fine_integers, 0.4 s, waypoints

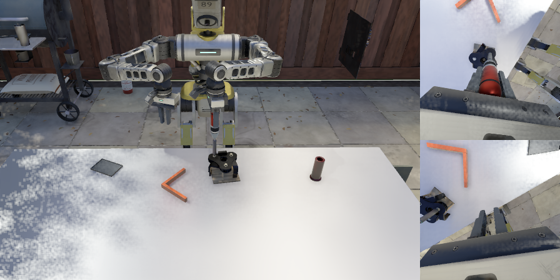R 442 -180 970, 0 -1 -100, -35 -94 0, 18. L 516 20 1010, -1 0 -100, -99 -13 1, 33. Base. Camera 1594 -27 1685, -82 2 -58, 2 100 1
44207,-18024,96992,30881,-5502,38,1784,51560,1963,101047,23624,-20649,-93,3340,0,0,0

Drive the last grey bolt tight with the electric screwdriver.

44158,-18048,97027,30886,-5500,47,1784,51507,1924,100035,23621,-20648,-85,2373,-1,-11,0
